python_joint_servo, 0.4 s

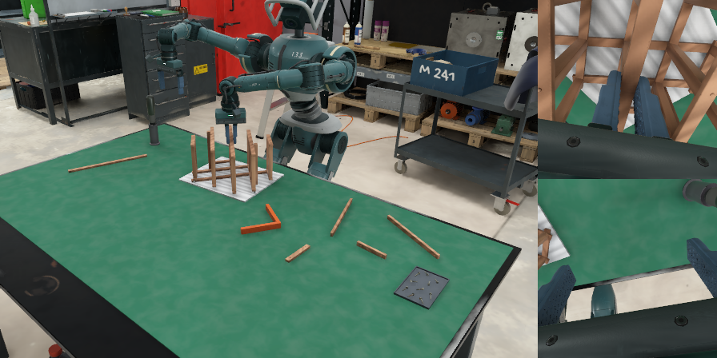R joints 127 62 -118 101 107 -93 35, 441 -340 287, 1 0 -100, 0 -100 0, 110. L joints 99 16 -105 89 99 -78 -62, 466 24 160, 0 0 -100, 73 -68 0, 14. Torso joints 369. Base. Camera 1642 1201 821, -69 -58 -44, -65 76 1
right.servo_j([2.223, 1.084, -2.057, 1.755, 1.873, -1.620, 0.609])
right.gripper.move(0.110)
left.servo_j([1.734, 0.276, -1.835, 1.549, 1.735, -1.361, -1.090])
left.gripper.move(0.014)
torso.move(0.369)
base.move(0.000, 0.000, 0.000)

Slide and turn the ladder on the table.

left.servo_j([1.731, 0.277, -1.836, 1.555, 1.731, -1.358, -1.094])
left.gripper.move(0.028)
